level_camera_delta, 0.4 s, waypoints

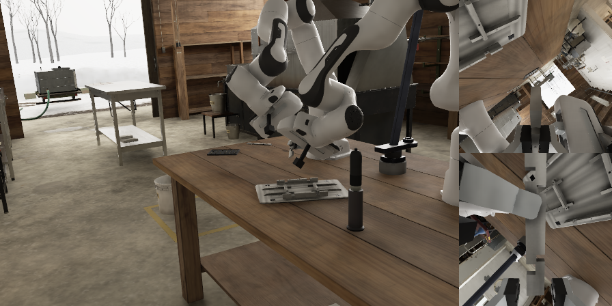R 196 300 1504, 69 72 -3, -61 61 51, 31. L 195 341 1438, -51 42 75, -77 -61 -19, 6. Camera 523, -2 24 97, 100 6 0

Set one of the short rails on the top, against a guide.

R495494500500500500501 L501500500499500501494
